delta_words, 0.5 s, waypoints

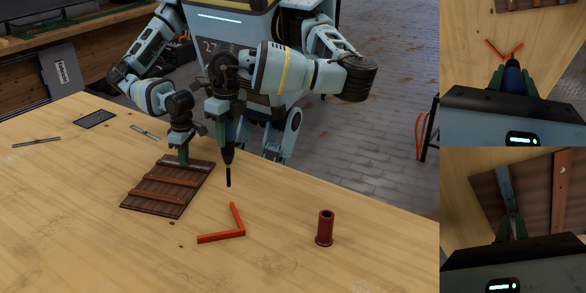R -141 801 1308, 0 100 0, -34 0 -94, 12. L 0 577 1046, 0 100 0, 63 0 77, 35. Base. Camera 836, -2 50 87, 100 3 0

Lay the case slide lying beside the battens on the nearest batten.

R near 2 close 1 L up 1 close 35 B500500500
